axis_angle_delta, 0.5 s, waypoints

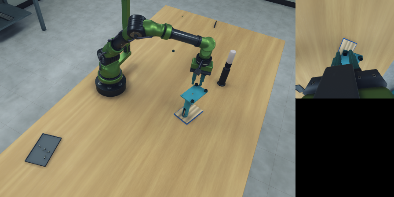R 442 111 923, -1 -1 -100, 97 26 -2, 27. Camera 613 -773 1724, -30 61 -74, 87 48 4

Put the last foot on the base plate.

position: -4.2 5.8 0.5; rotation: 0.01 -0.03 1.00 4.8; gripper: 3.0
